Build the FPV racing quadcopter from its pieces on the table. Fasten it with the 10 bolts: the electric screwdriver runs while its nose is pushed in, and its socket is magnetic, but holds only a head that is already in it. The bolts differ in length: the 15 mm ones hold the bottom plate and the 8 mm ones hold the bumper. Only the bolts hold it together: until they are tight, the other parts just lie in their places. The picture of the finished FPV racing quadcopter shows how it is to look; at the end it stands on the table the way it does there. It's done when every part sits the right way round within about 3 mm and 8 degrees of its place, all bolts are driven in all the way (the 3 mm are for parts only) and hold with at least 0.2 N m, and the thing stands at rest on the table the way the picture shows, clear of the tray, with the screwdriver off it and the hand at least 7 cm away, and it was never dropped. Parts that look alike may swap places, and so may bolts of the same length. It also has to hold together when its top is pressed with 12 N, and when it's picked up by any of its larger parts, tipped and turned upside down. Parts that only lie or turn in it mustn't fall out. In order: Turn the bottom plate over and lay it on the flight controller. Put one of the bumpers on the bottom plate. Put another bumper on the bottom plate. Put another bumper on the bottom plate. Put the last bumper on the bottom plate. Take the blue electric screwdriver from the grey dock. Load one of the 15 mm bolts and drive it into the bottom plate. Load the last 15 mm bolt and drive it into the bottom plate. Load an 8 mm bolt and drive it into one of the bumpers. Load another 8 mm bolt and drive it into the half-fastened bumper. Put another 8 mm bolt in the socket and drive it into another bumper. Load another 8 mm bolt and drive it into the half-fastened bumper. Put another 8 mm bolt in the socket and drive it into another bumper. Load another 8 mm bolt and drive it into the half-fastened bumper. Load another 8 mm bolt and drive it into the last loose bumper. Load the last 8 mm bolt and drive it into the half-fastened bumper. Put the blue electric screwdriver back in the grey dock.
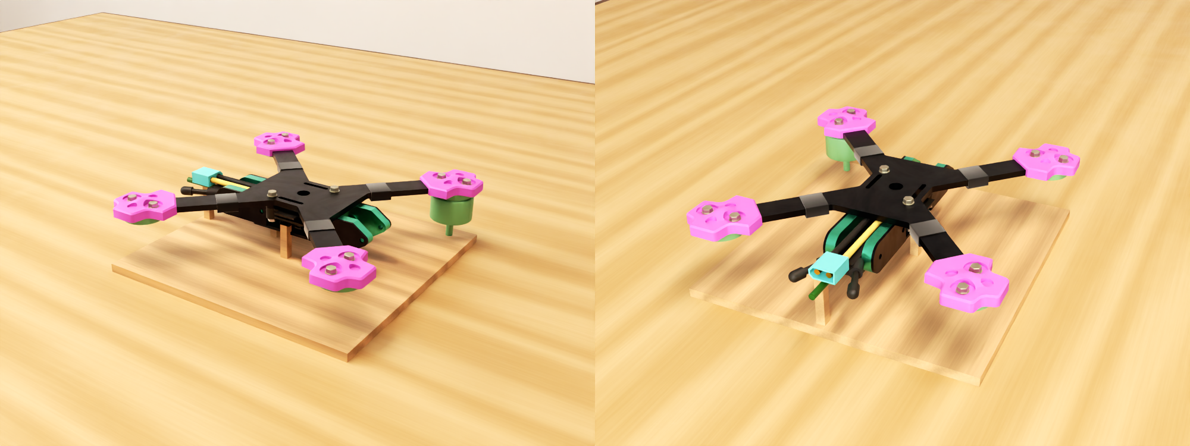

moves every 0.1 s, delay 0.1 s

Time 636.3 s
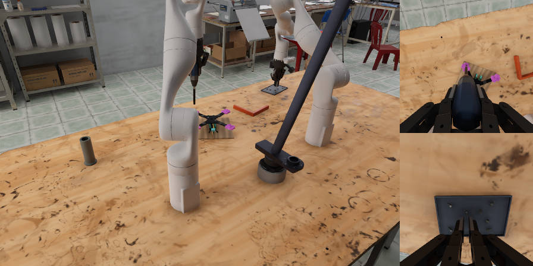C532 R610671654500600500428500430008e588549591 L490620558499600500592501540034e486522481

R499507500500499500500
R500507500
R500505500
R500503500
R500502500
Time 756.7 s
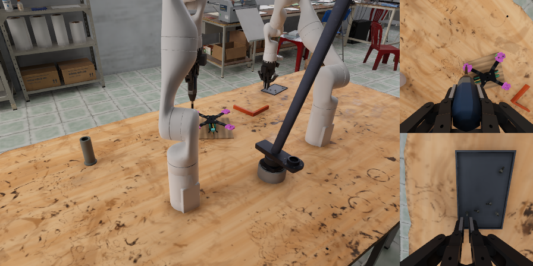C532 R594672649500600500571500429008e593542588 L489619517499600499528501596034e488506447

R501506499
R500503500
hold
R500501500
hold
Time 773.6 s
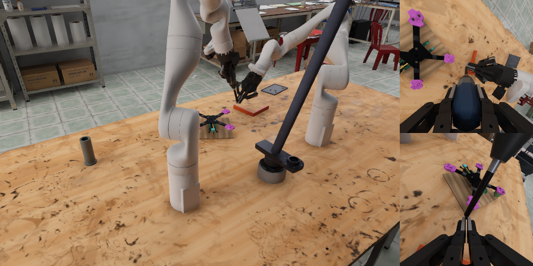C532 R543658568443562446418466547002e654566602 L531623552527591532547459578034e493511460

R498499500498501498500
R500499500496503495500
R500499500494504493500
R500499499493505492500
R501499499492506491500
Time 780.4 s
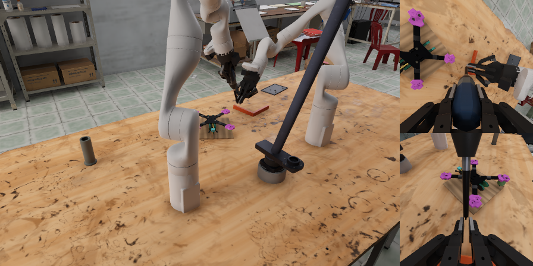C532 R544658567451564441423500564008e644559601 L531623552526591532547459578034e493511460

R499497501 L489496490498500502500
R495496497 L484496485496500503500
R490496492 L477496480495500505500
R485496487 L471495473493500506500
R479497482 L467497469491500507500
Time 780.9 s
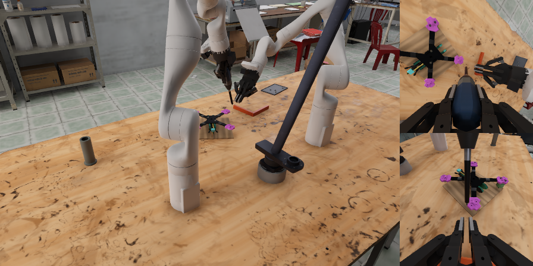C532 R542656566451564441423500564008e643558601 L524621546522594527549465580034e492509456

R475498478 L463499468491500508500
R472499476 L463500468491500508500
R470500475 L464500468491500508500
R469501473 L466500470491500507500
R469500473 L470502473491500507500
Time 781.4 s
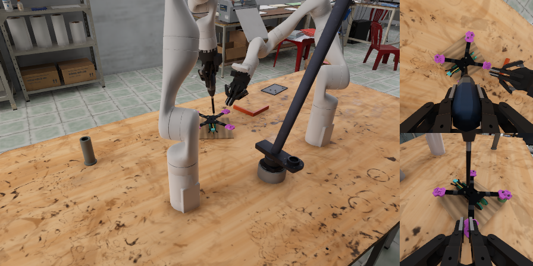C532 R529655555451564441423500563008e630557602 L506620529509599512552485584034e490506449

R470499473 L474503478493500506500
R472499474 L482505484495500504500
R474501476 L488505489497500503500
R476503477 L494505495498500502500
R480505480 L498505498
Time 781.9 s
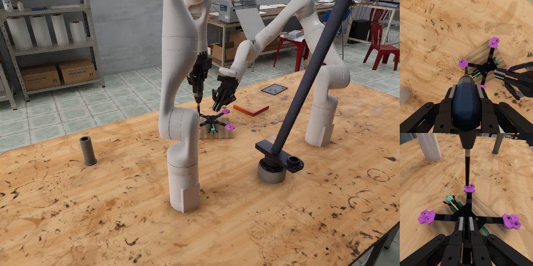C532 R513655540452564441423500563008e613557602 L494623518500600501553499585034e489506447

R484507484 L500504500
R489508489
R493507493
R496505496
R498503497 L500499500
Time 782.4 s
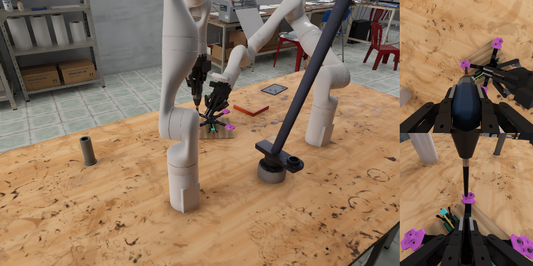C532 R505659533451564441423500564008e603559602 L493624517500600500553500585034e489506448

hold
R500501500
hold
hold
hold
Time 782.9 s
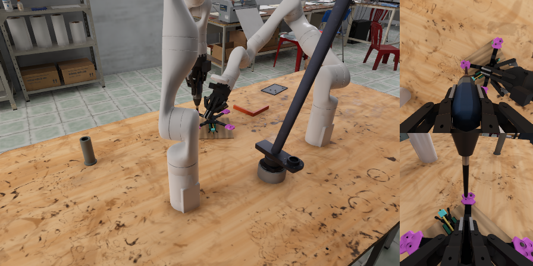C532 R505660532451564441423500564008e601560602 L493624517500600500553500585034e489506448

hold
hold
hold
hold
hold
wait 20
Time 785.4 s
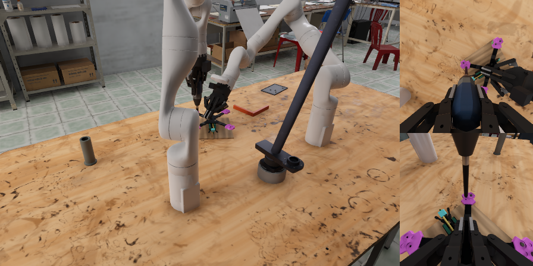C532 R505660532451564441423500564008e602560602 L493624517500600500553500585034e489506448

hold
hold
hold
hold
hold
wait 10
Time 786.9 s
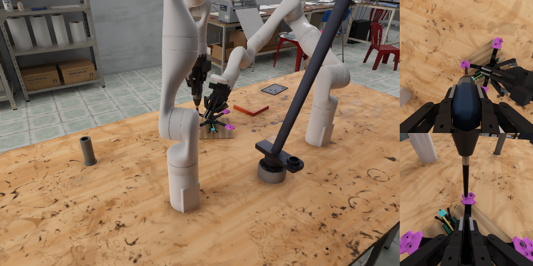C532 R505660532451564441423500564008e602560602 L493624517500600500553500585034e489506448

hold
hold
hold
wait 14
R500501500 L500500500
R500503500 L500501500
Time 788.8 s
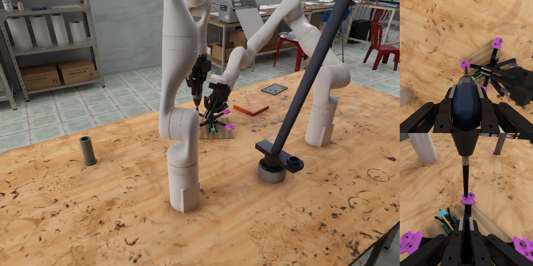C532 R505660532451564441423500564008e602560602 L493624517500600500553500585034e489506448

R500504500 L500502500
R500504500 L500502501
R500505500 L500502501
R500505499 L500501500
R500503499
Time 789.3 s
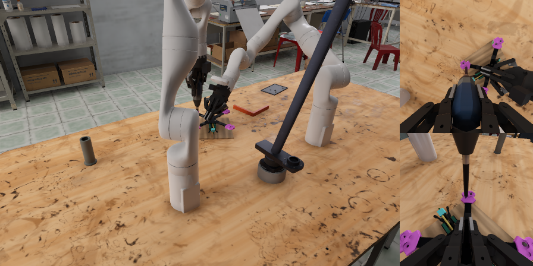C532 R505662532451564441423500564008e601562603 L494626518500600500553500585034e489507449

R500502500 L500499500
hold
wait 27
L499499500
L499498499500500499500
hold
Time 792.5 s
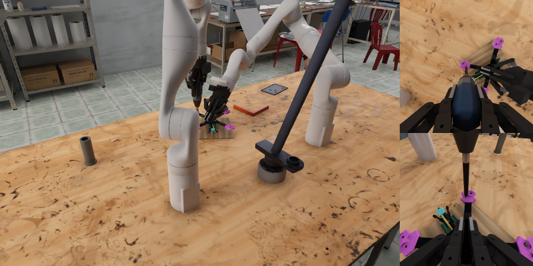C532 R505662532451564441423500564008e601563603 L493626518500600500553500585034e489507449

hold
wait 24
L500500500
L500501500
L500501500
L500501500
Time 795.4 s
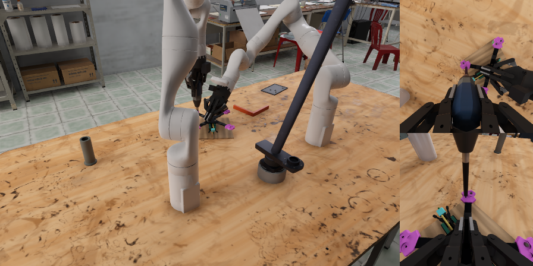C532 R505662532451564441423500564008e601563603 L493626517501600500553499585034e489506449

hold
L500501500
hold
L500501500
L500501500
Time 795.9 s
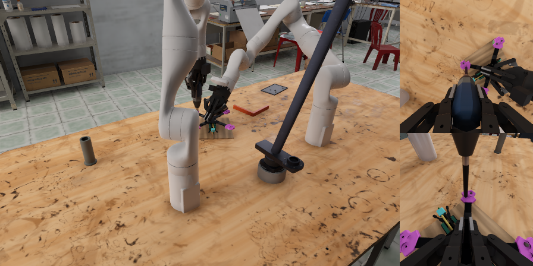C532 R505662532451564441423500564008e601563603 L493627517501600500553499585034e489507450

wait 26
L500500500
L500502500
L500503500
L500504500
hold
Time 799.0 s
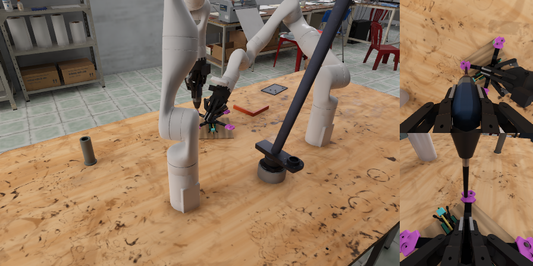C532 R505662532451564441423500564008e601563603 L493628517501600500553500585034e489507450

hold
L500503500
L500504500
hold
hold
hold
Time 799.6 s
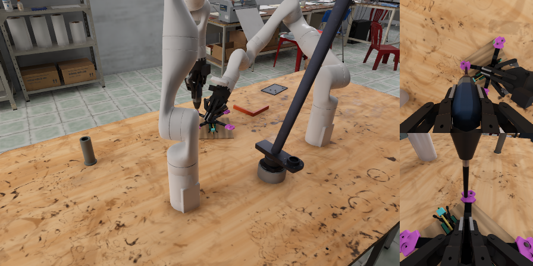C532 R505662532451564441423500564008e601563603 L493628518501600500553500585034e489507451

hold
hold
L500504500
hold
hold
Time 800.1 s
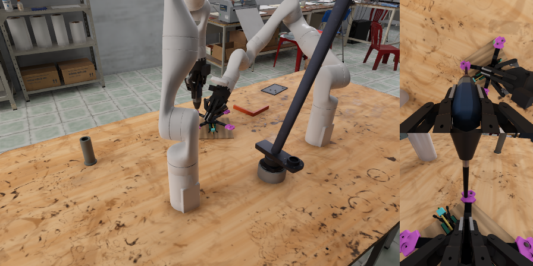C532 R505662532451564441423500564008e601563603 L493628518501600500553500585034e489507451

hold
hold
L500504500
hold
hold
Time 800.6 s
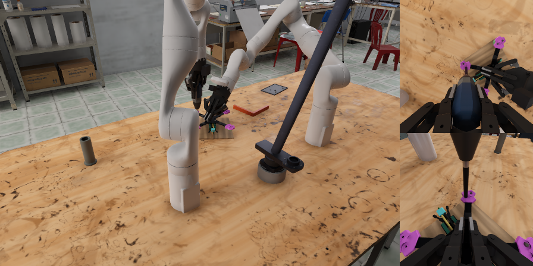C532 R505662532451564441423500564008e601563603 L493628518501600500553500585034e489507451

L500504499
hold
hold
hold
L500504500
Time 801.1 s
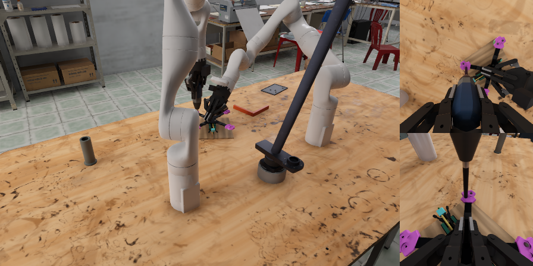C532 R505662532451564441423500564008e601563603 L493629517501600500553500585034e489507451

hold
hold
hold
hold
hold
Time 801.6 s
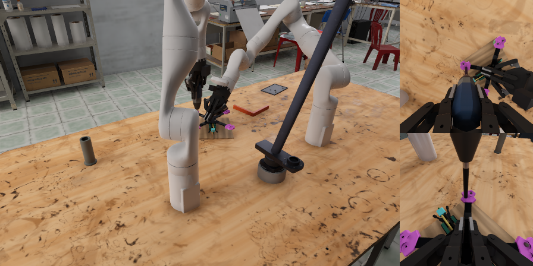C532 R505662532451564441423500564008e601563603 L493629518501600500553500585034e489507451

hold
L500504500
hold
hold
hold
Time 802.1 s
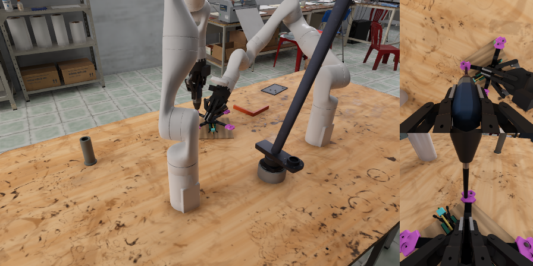C532 R505662532451564441423500564008e601563603 L493629518501600500553500585034e489507451

hold
hold
hold
Le491500501
hold
hold
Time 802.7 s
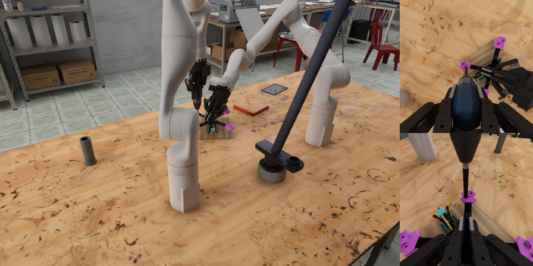C532 R505662532451564441423500564008e601563603 L493629518500600500553500585034e488507451

hold
hold
hold
hold
hold
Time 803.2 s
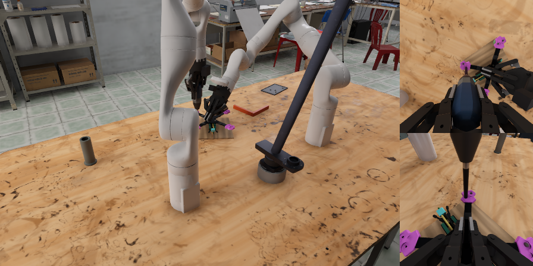C532 R505662532451564441423500564008e601563603 L493629518501600500553500585034e487507451

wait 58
L500502499
L500501499
L500500499
L500498500
L500496500
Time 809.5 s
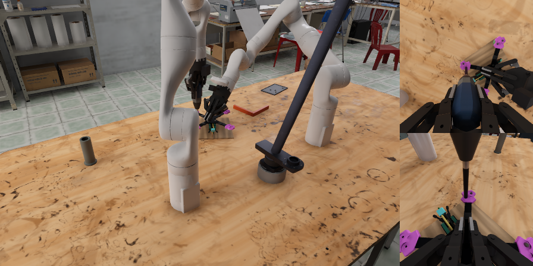C532 R505662532451564441423500564008e601563603 L493628517501600500553499585034e487507451

L500492500
L500488500
R501501500 L500486500
R501499501 L500486500
R503496503499501499500 L500485500
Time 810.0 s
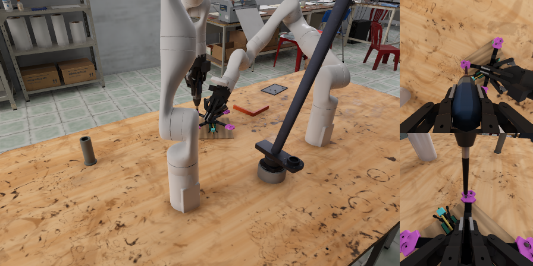C532 R505662532451564441423500564008e601563603 L493624517501600500553499585034e486506449

R505492506498503497500 L500487500
R508490510497506494500 L500490500
R511490513495509490500 L500493500
R515492518493513486500e509472486
R518493522492516484500
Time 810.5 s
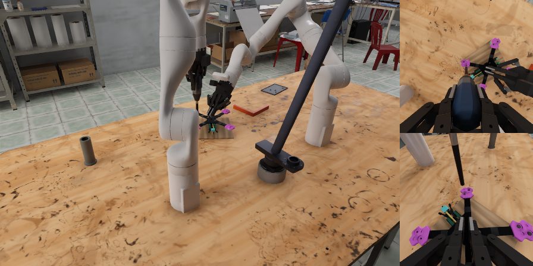C532 R509658536452566442431513571008e605556601 L493619517501600500553499585034e486505446

R519494524491519482500 L500499500
R519497524491520481500
R519498525490521481500
R521499525490522480500
R522500527491523480500
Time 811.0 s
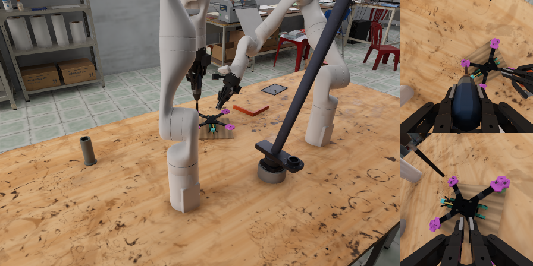C532 R519656550456573447471544585008e609542592 L493619517501600500553499585034e486506446

R521501526491524480500
R521501526491524480500
R520500525491524481500
R520500524492524482500
R520500523493523483500
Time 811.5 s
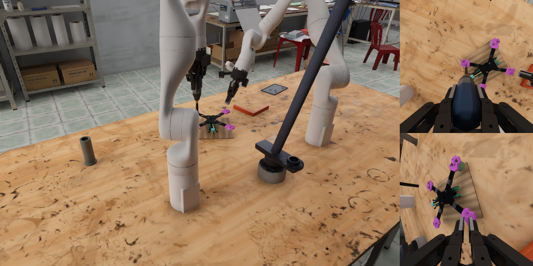C532 R531656564461579453527558577008e607532582 L493619517501600500553499585034e486506446

R519500523494524484500
R521500524494525483500
R521501524493526483500
R520500525494526484500
R520501525494526484500
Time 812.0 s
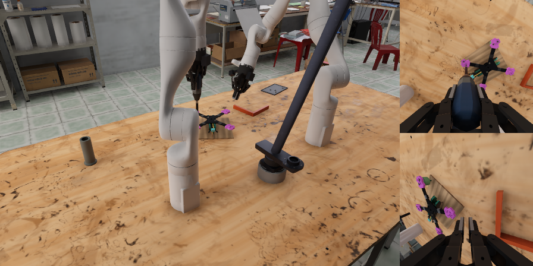C532 R541656577466585460574550545008e604526575 L493619517501600500553499585034e486506446

R519500524495525485500
R519501525495525486500
R519500526495526486500
R520501526495528485500
R520501526496528486500
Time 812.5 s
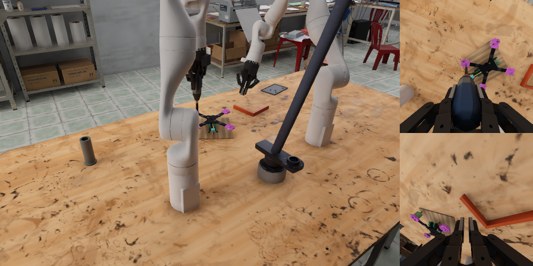C532 R552656590472590467596529498008e600525572 L493619517501600500553499585034e486506446

R520501525496527487500
R519501524497527488500
R518501523497527488500
R520500525497528488500
R520500525498529488500
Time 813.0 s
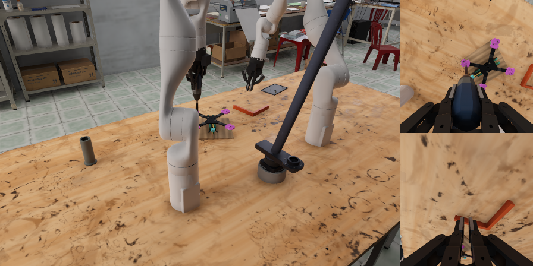C532 R562656604478594474586506449008e595525571 L493619517501600500553499585034e486505446

R521500526498530488500
R520500525498530489500
R522500526499530490500
R520501525499529491500
R520501524500529491500
